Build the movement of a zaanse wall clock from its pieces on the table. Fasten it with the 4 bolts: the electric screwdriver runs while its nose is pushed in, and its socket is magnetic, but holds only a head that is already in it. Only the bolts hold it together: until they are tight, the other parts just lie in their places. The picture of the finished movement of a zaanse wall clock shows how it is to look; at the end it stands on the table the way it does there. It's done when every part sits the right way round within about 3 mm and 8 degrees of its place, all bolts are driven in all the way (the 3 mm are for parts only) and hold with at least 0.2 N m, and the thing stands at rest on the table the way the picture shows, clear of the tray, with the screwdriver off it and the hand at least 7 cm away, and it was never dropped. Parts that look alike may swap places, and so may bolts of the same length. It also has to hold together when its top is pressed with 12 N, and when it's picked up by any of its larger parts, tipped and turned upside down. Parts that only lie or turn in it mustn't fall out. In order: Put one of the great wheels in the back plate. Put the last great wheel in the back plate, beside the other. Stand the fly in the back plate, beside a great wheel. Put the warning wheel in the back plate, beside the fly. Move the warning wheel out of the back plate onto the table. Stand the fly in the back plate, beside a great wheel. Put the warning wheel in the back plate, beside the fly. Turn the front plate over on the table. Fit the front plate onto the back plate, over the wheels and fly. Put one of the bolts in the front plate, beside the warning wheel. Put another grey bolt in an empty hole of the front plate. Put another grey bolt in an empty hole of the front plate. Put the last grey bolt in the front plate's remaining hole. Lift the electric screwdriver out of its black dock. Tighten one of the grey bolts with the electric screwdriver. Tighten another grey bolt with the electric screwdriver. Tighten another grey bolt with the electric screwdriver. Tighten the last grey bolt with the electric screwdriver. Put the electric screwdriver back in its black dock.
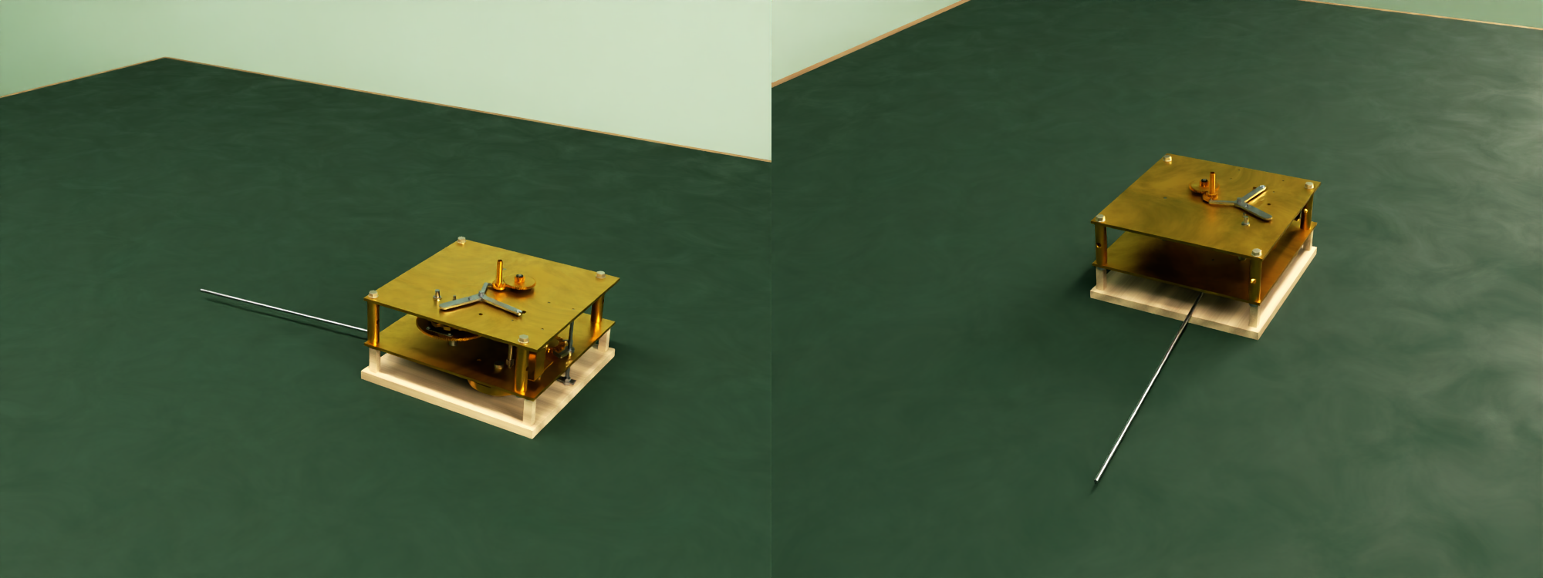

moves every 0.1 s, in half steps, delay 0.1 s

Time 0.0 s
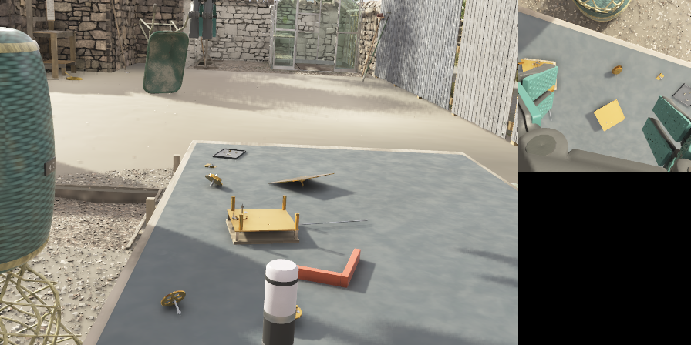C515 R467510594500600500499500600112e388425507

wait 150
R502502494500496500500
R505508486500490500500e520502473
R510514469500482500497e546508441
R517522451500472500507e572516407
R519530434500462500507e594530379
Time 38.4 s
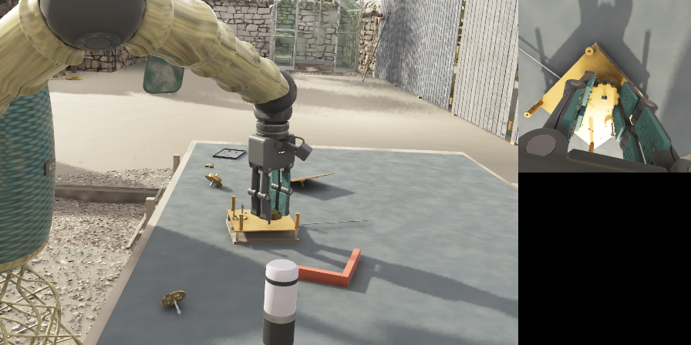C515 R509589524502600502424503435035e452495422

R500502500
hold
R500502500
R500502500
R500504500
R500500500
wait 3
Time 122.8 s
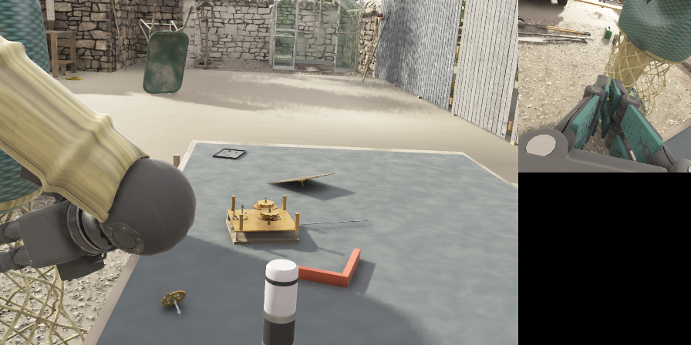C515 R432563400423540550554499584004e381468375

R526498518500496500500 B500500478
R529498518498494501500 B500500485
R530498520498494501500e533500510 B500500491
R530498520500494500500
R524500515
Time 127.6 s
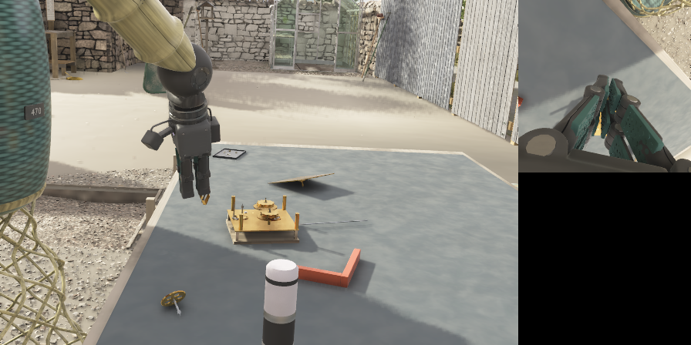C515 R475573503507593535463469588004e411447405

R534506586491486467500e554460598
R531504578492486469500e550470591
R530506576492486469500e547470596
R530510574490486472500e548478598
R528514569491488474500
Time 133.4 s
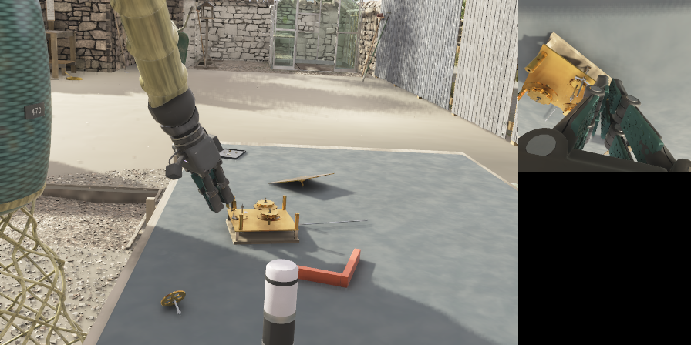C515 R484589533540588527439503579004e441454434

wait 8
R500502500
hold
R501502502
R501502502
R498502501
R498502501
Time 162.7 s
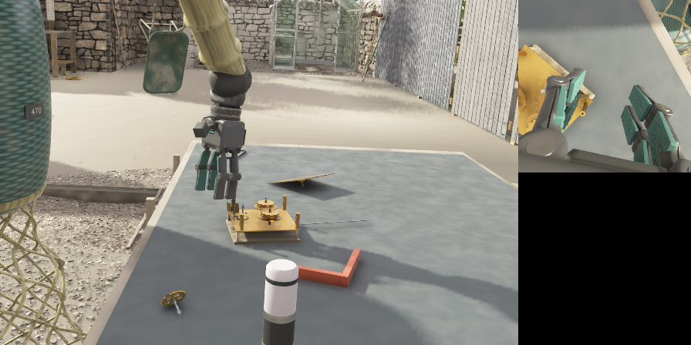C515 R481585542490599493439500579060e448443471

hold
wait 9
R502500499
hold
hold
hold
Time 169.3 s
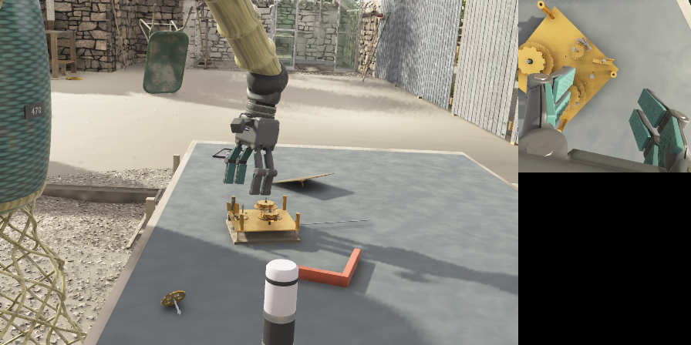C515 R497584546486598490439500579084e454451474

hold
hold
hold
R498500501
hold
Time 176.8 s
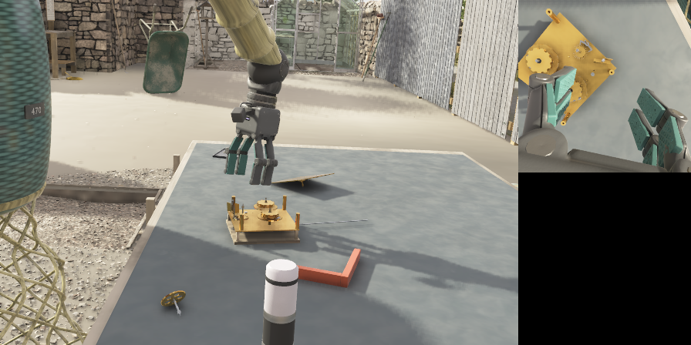C515 R497579547486598490439500579080e452448474

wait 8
R499498498 B500500497
R498498488500504500500 B500500485
R498500463500508500500e491496474 B500500468
R496500437500510500500 B500500452
R492498430500512500500e482492449 B500500443
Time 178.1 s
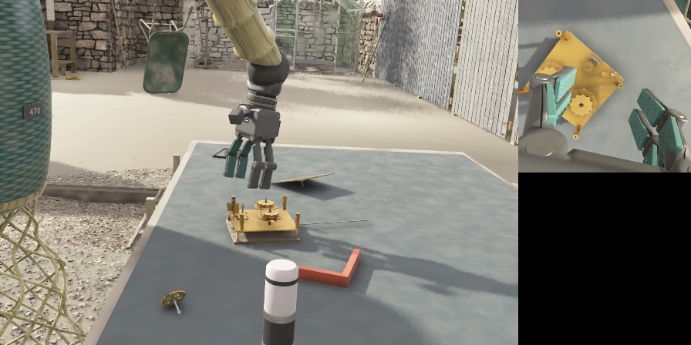C515 R496579531485598491447500585080e442447459

R489498446500510500500 B500500441
R493500472500506500500 B500500446
R502500503500500500500 B500500458
R511500533498494501500 B500500475
R518500557498490501500
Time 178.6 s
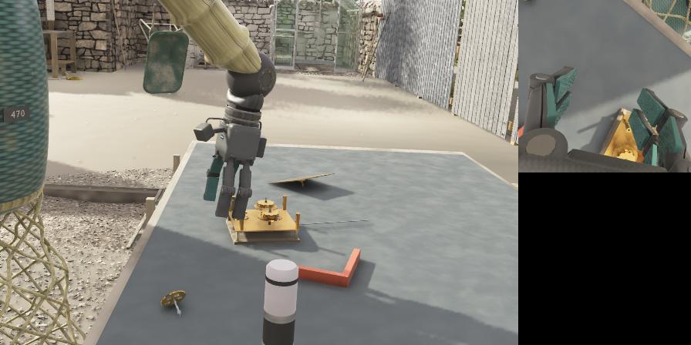C515 R487579494483598495469499595080e424446439

R523500566499488498500e529512543
R517500554499490498500
R507500529500494500500
R503500512
hold
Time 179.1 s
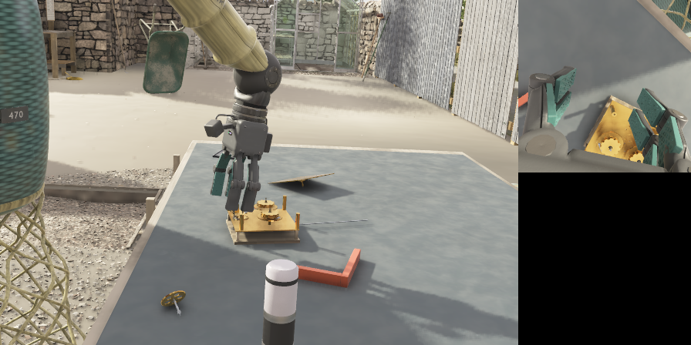C515 R491579505484598493462500593080e428448447

hold
hold
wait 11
R500498500
Re492508498
hold
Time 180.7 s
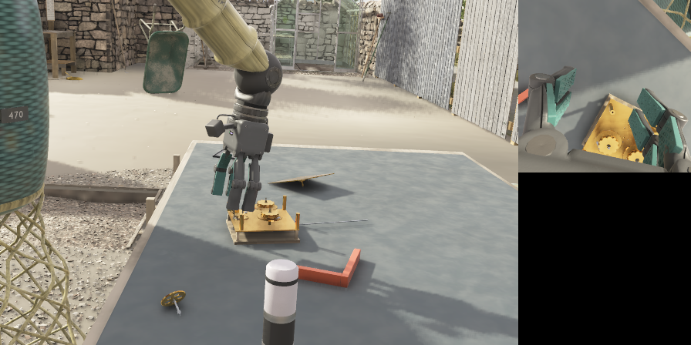C515 R491579506484598493462500593080e429448447

Re488516496
Re485518496
Re483522497
Re483518497
Re485522496
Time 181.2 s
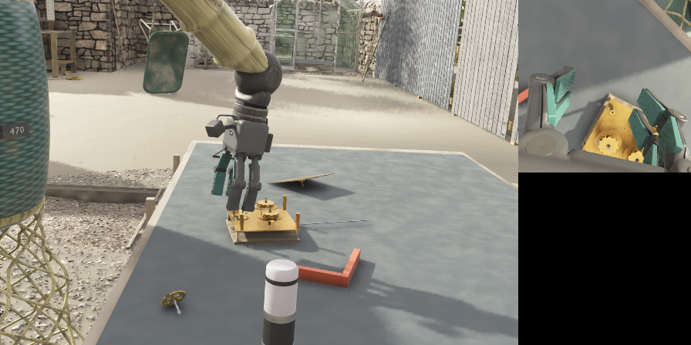C515 R491579506484598493462500593080e425453446

Re483524497
Re483524497
Re483524497
Re484524498
Re484524498
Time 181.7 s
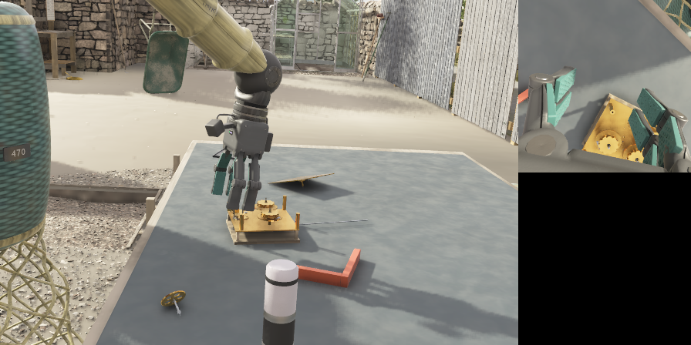C515 R491579506484598493462500593080e420459445

Re486522497
Re489520498
Re490518499
hold
Re496512501
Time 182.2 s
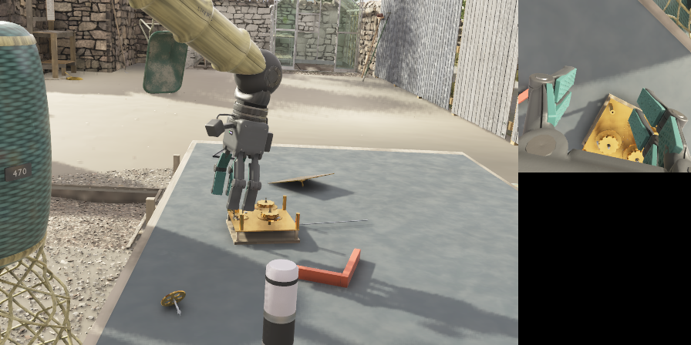C515 R491579506484598494462500593080e417465445

R501502502
hold
R500500500
hold
hold
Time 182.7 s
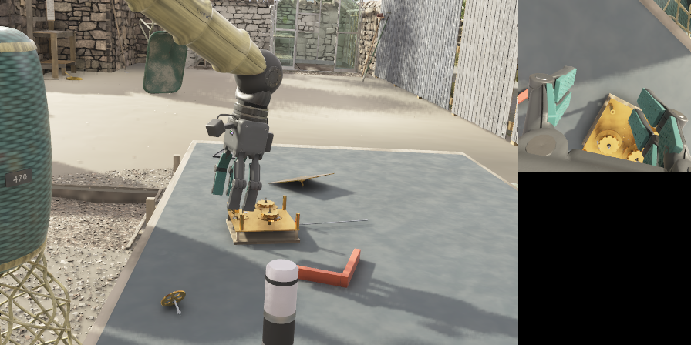C515 R491579506484598493462500593080e416466445

hold
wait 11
R498500497500496500500
R495502489501488497503
R491504480499476496503
R486504468498466494496e478500471
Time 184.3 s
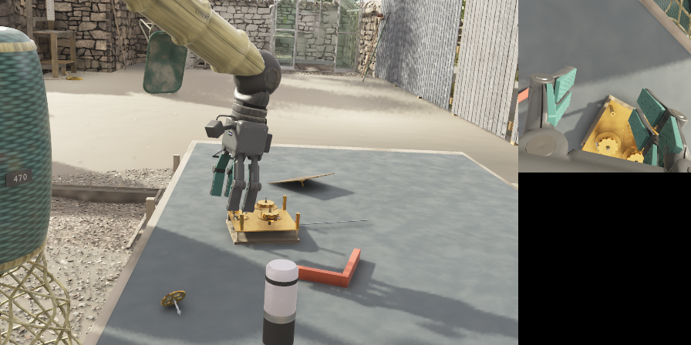C515 R491579505485599493458500591081e415466444

R482506459497456492500
R479508451494448492500e468500456
R478508450492446491500
R478510450492444491497
R478510450491444494500e468500456
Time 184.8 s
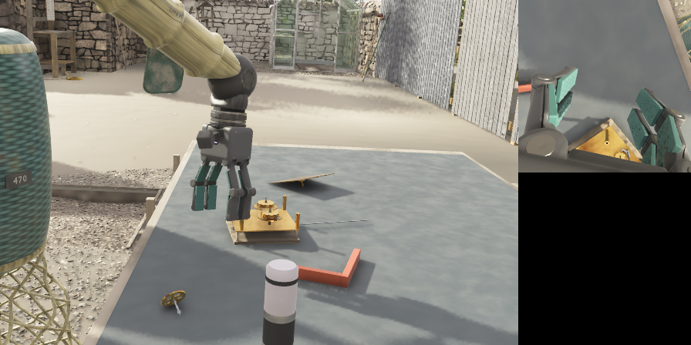C515 R486581493497599485424507565077e408466434

R478508450488444496500
R480508449486444497500e467500465
R479508451485446496497
R480508449483446497500e466498467
R479508447480446499500
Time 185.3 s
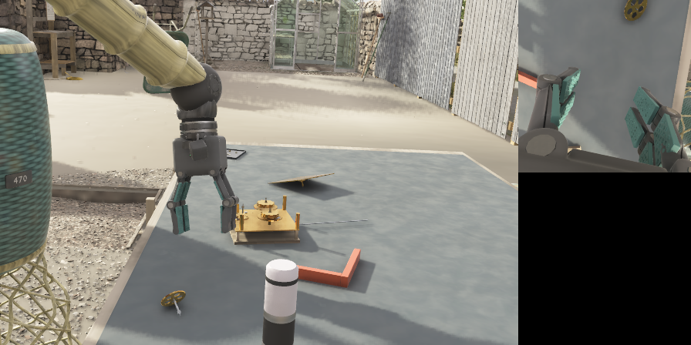C515 R480584479512596476402516515071e398465423

R478508450478448500500e467498472
R478508450478448500496
R477508448477448501500
R478506450473450503500e466494482
R480506456476456504500
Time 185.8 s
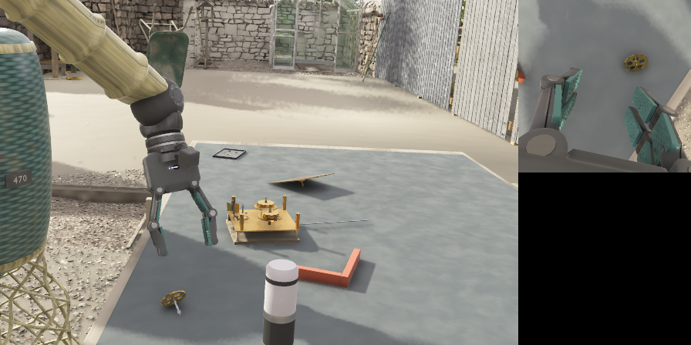C515 R474586464527591468409513461067e388464415

R482506459479462505500
R489504469482470502500
R492502481487480502500
R495502489492490503500
hold
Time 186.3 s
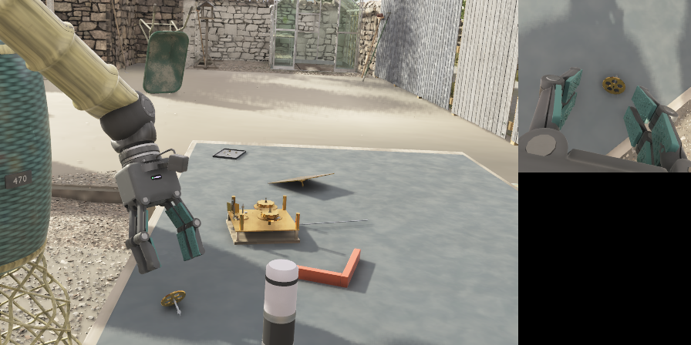C515 R470587455536585462427501432067e381463412

hold
hold
hold
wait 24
R500500500500500500503
R500500500496498498500
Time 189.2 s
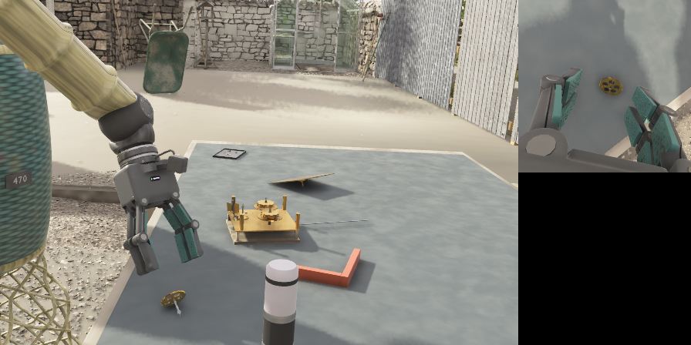C515 R470588454536585461427500431067e381463412

R501500502489496495491
R501502502479494490500e527490530
R500504500468492488488
R499506498459490486500
R501506497453488484496e575488582
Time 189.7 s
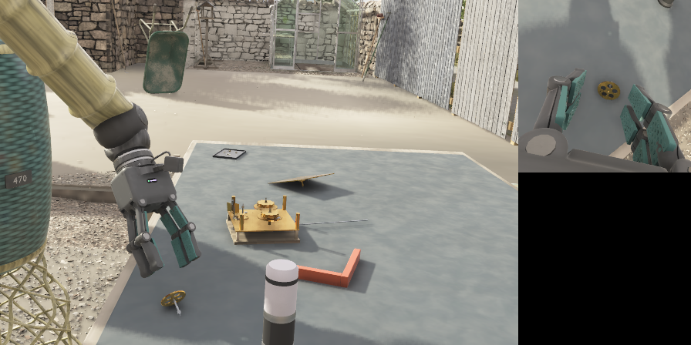C515 R470588454543576451430493429057e387460419

R502506499451490485500
R502508496455492487496
R504510495464494490500e570516571
R506512491474496493500
R508514487483498497500
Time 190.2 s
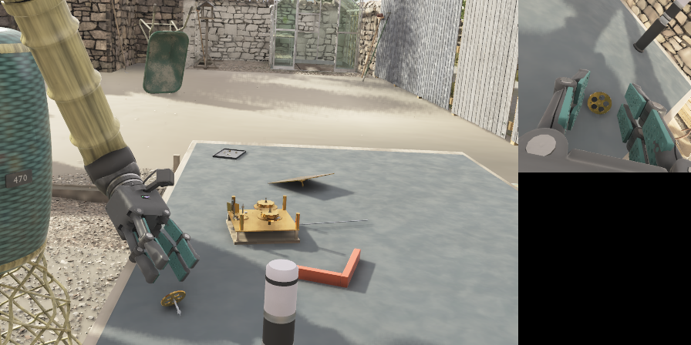C515 R470590453556545431435473429049e406460440

R509514489492500498497
R506512491
R506508494
R503504498
hold
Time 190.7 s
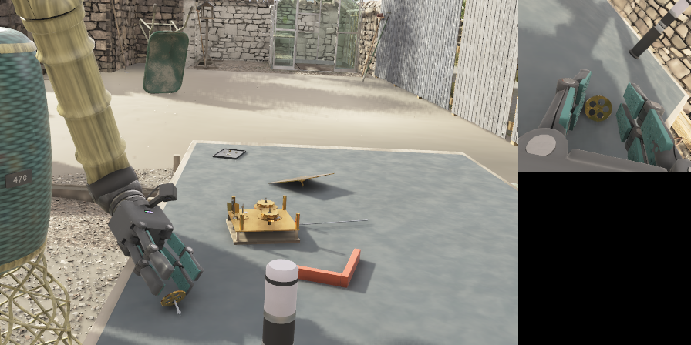C515 R472593450557539428435469431046e413464444

hold
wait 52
R499500498502502496500e497506488
R501502497506504494503
R501506494506506491503
R502506492510508486496
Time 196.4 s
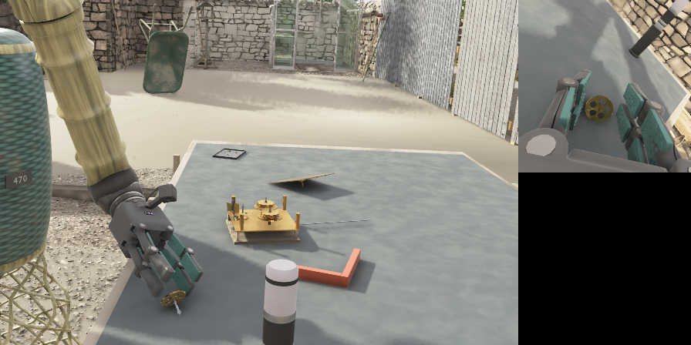C515 R472594449557539428433471431048e412465442

R502506492510506486500
R500506493507506488500
R501504497504504492500
hold
hold
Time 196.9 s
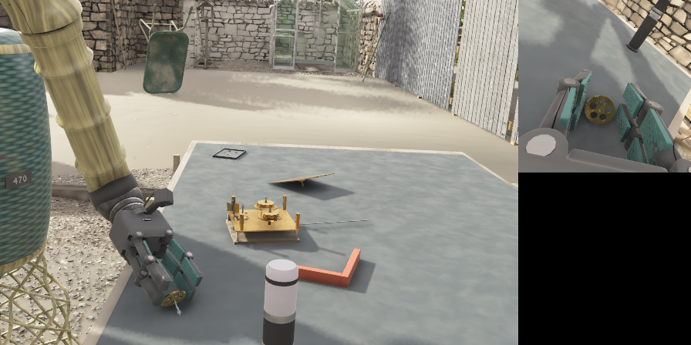C515 R473596448557538427427484434044e413468438

hold
hold
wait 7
R500500500500500500490
hold
hold
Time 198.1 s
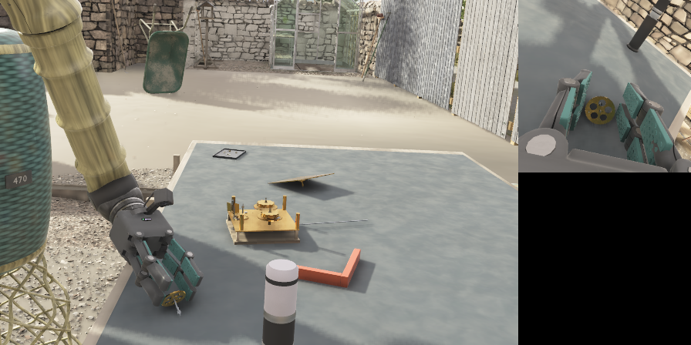C515 R473596447557538427427484434041e413468438

R500498500500500500494
hold
hold
hold
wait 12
R498500501502502496500
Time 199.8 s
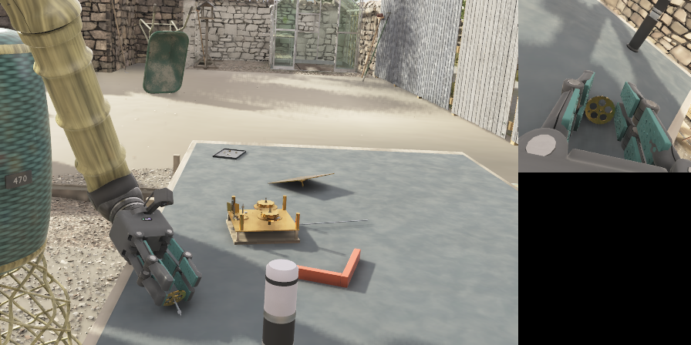C515 R473595447557538427427484434038e413468438

R498500501506506494500e502510484
R499500498509510489500
R498500497513514484500
R496500498514516481500
R496500498514518478500
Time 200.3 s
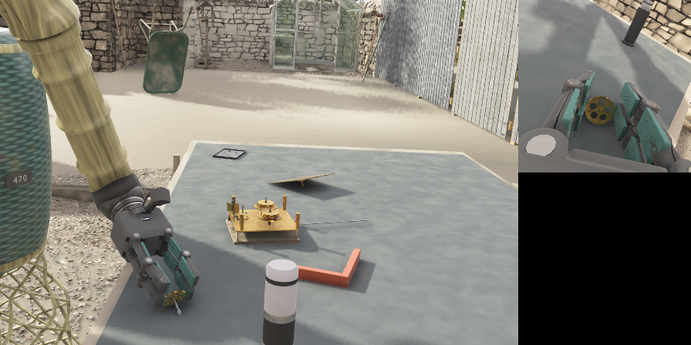C515 R472595447555538426420498440038e413470434

R496500498513516479500e500520476
R499500498510512483500
R499500498507508488500
R498500501504506495500
R498500501
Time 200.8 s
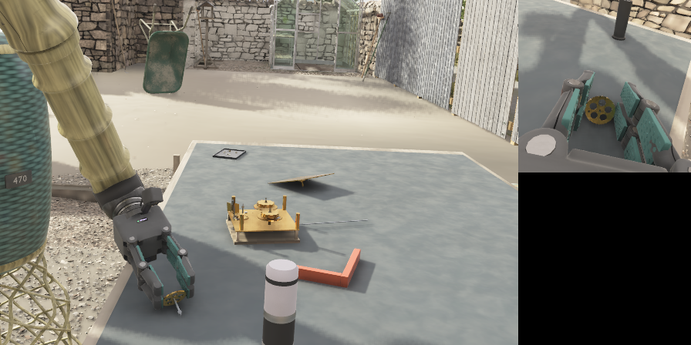C515 R472596447551538423415516451038e413475429

R500498500502500499500
hold
hold
hold
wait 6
R500500500498500501514
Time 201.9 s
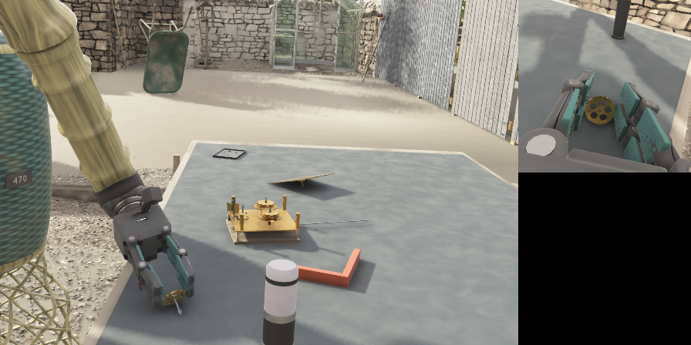C515 R472595447551538423414517451038e413475428

R500500500500500500505
hold
hold
hold
hold
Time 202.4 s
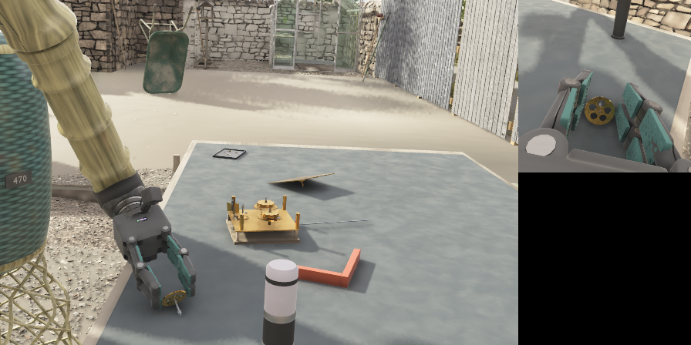C515 R472595446551538423414517451043e413475428

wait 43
R500500500498500501500
R501500502493496507500
R502500503488490515500e503490515
R502500506485484524500
R503500508481480530500
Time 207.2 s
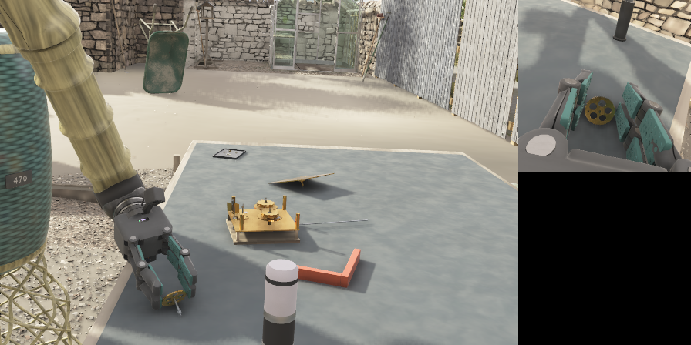C515 R472596447552538423415509447043e413474430

R506498508478478532500e502474539
R504498507480480531500
R503500505482484524500
R502498503487490516500
R502498503494494509500
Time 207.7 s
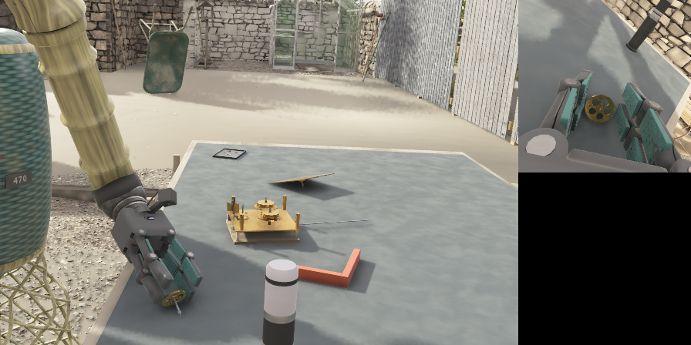C515 R473596448555538426428476434043e414468441

hold
hold
hold
hold
hold
hold
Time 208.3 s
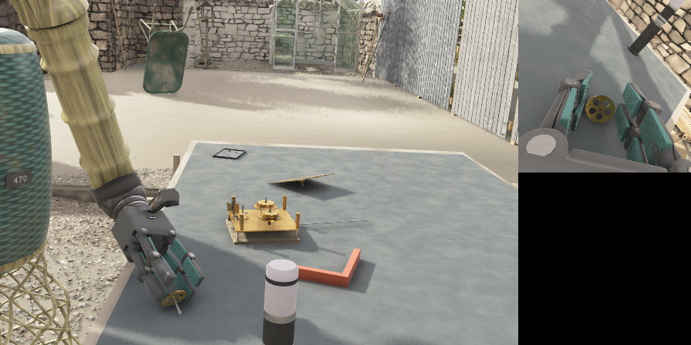C515 R473595449556538426431472433043e414466443

hold
hold
hold
hold
R498500501500500500484
hold
R500500500
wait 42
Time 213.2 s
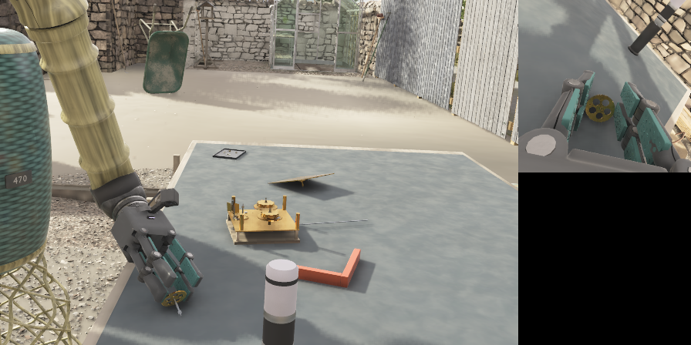C515 R473595449556538426431472433038e414466443

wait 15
R500496500
R499490503e493496493
R502482511502500503500
R507474522503498508500
R512468540506494516500
R516466556508490523500e466464511
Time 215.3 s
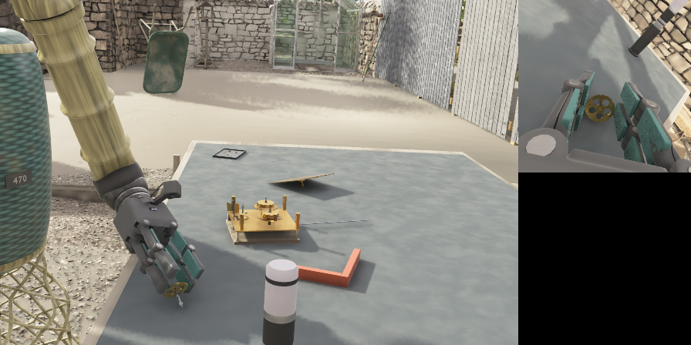C515 R474592451555541427432471432038e411463443

R521464570512488528500
R526464581514486532500e467470508
R528464587514482532500
R529466589515480533500e478484500
R528468587517480532500
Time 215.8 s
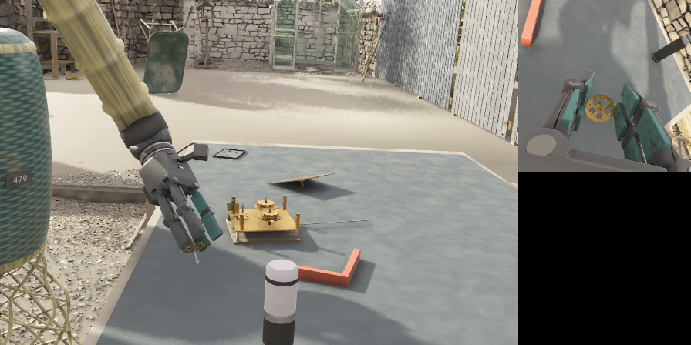C515 R480582471550561439450462422038e403454447

R527468586516480530500e494502487
R528468587516478528500
R528472587519476528500e514520481
R529480589519474528500
R529488589520474525500e538540481
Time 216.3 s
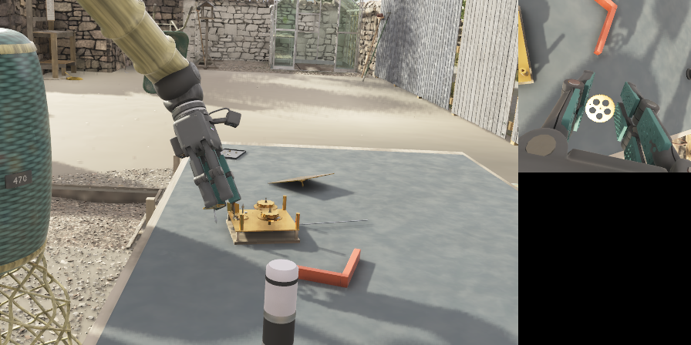C515 R487573495539582458478464409038e402455445

R528494592520474525500
R530498591521472524500e552554487
R530500591522472522500
R529502589523472520500e557566491
R527506586522474519500
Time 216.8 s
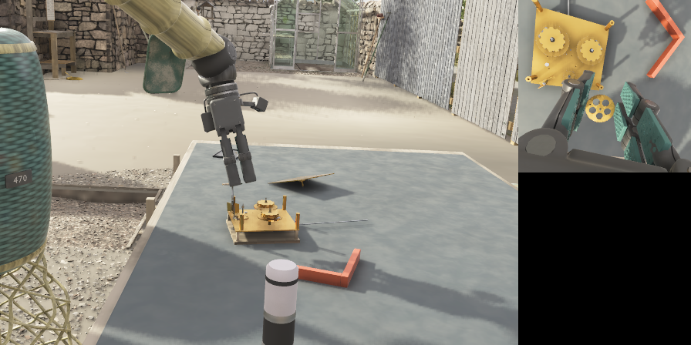C515 R495571521525595483509480402038e415467442

R524514575520476515500e554566497
R518522558517482510500
R511532538512488507500
R506538520507492503500
R503540508
